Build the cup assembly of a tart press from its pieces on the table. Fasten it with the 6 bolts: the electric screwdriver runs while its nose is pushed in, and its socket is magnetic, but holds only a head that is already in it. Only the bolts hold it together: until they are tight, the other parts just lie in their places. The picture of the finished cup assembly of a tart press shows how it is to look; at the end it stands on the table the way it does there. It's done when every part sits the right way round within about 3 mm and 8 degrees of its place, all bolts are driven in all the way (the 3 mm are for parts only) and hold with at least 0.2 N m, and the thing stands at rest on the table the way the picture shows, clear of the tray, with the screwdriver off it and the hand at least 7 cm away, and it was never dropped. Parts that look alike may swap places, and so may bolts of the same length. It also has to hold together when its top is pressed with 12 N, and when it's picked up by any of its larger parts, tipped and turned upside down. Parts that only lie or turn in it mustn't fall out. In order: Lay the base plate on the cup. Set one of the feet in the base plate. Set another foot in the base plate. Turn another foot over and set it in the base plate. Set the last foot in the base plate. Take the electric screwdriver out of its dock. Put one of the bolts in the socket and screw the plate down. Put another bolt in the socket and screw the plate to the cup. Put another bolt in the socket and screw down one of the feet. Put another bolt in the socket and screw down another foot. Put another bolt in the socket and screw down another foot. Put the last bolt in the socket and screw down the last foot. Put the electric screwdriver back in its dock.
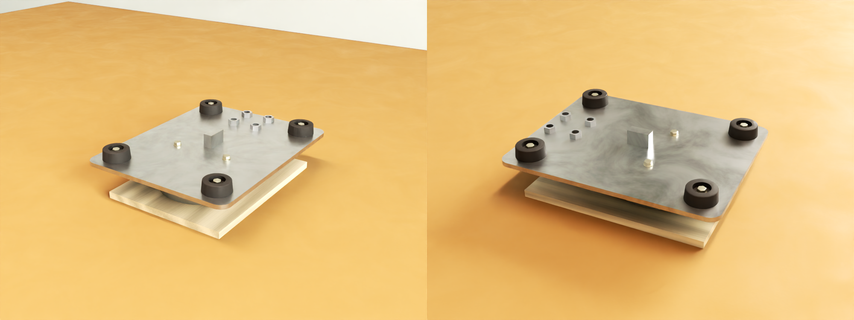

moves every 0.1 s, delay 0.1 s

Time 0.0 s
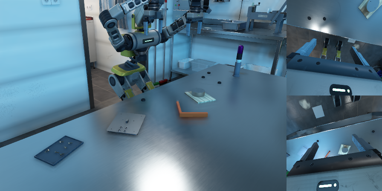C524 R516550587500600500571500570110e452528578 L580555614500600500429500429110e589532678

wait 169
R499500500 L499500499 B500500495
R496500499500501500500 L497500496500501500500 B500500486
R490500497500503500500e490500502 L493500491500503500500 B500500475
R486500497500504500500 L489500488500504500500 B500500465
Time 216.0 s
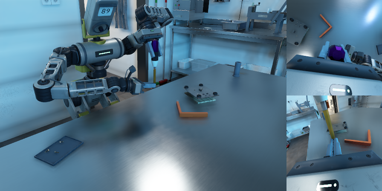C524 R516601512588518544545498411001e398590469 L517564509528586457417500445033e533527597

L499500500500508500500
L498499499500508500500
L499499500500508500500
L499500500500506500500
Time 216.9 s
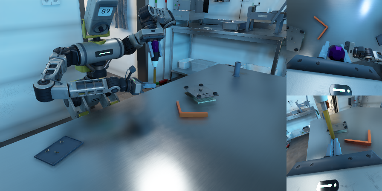C524 R516601512588518544545499411002e398590469 L517564509522586454409500458033e535530598

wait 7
R500500500500500500515
R500500500500500500514
hold
hold
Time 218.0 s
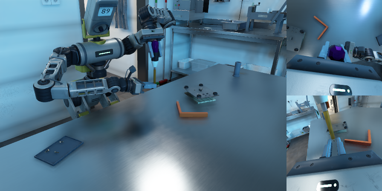C524 R516601512588518544545498411016e398590469 L517565509522586454409500458033e535530598

hold
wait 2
L500497501
L501494501
L506490504
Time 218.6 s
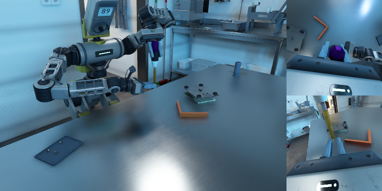C524 R516601512588518544545499411016e398590469 L517564509522586454409500458033e535530599

L511489507
L520492513500498500500
L527497519500496500500
L534504526500494500500e510508528
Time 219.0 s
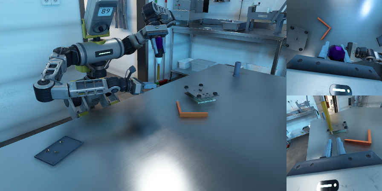C524 R516601512588518544545499411016e398590469 L525561514523586454410500456033e538532604

L538509531501492500500
L540512533501490500500
L540514534501489500500
L539514534500489500500
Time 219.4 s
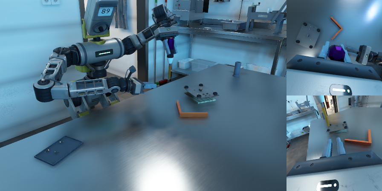C524 R516601512588518544545499411016e398590469 L542566528529586458417501444033e542538618

L538514534500490500500e505516533
L538515533500490500500
L536515531500490500500
L530516526500491500500
